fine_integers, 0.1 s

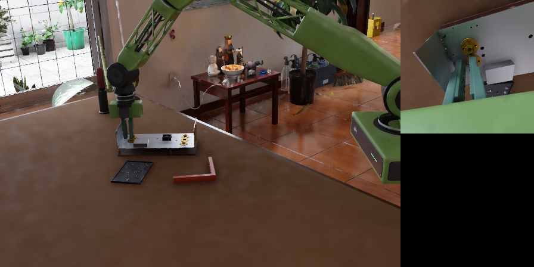R 951 -195 36, 0 9 -100, -100 2 0, 10. Base. Camera 608 1386 725, 5 -92 -39, -100 -4 -4
95096,-19487,3553,-21545,22011,949,998,0,0,0

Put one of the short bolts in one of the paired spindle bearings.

95097,-19487,3654,-21547,22012,952,2023,1,-1,0
